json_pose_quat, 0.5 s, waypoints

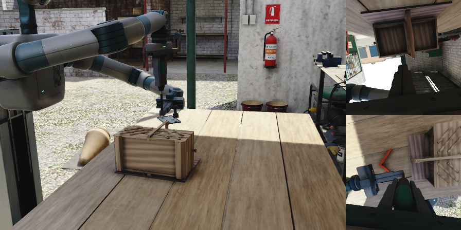R 569 125 1069, 1 1 -100, -34 -94 -1, 32. L 570 136 936, 0 -100 -7, 100 0 0, 1. Base. Camera 962 -1292 1329, -23 94 -26, 97 23 -2
{"right": {"position": [0.569, 0.125, 1.069], "rotation": [0.003, -0.985, 0.175, -0.003], "gripper": 0.032}, "left": {"position": [0.570, 0.136, 0.936], "rotation": [0.481, 0.518, 0.517, -0.483], "gripper": 0.001}, "base": [0.000, 0.000, 0.000]}

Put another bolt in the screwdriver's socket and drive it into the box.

{"right": {"position": [0.569, 0.126, 1.071], "rotation": [0.002, -0.985, 0.175, -0.002], "gripper": 0.023}, "left": {"position": [0.570, 0.140, 0.936], "rotation": [0.482, 0.517, 0.517, -0.484], "gripper": 0.016}}
